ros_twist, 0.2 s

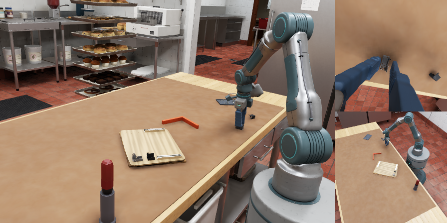R 398 -368 34, 1 -18 -98, 11 -98 18, 27. Base. Camera -102 1007 609, 53 -77 -36, -81 -59 7

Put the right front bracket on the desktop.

twist: {linear: {x: -0.001, y: -0.001, z: -0.018}, angular: {x: 0.00, y: 0.00, z: 0.00}}
gripper: {position: 0.027}
cmd_vel: {linear: {x: 0.000, y: 0.000}, angular: {z: 0.00}}
